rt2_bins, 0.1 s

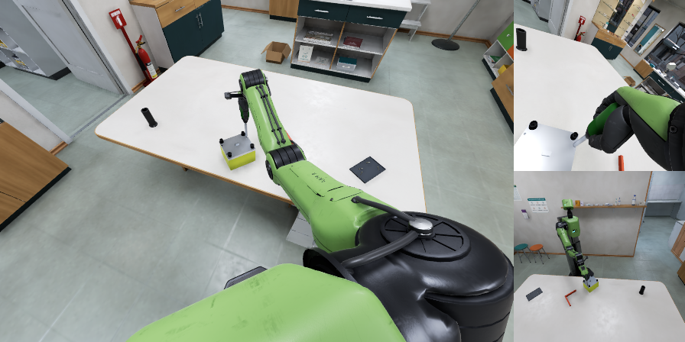R 732 -221 987, 0 1 -100, 98 -18 0, 28, tips 16 24 124, 24 66 125, 6 67 126, -10 43 56. Base. Head -22 56. Camera 117 -27 1505, 52 -21 -83, -38 -93 0

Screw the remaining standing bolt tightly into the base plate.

0 127 128 127 128 128 128 221 128 128 128 128 128 128 128 128 128 128 128 128 128 128 128 128 128
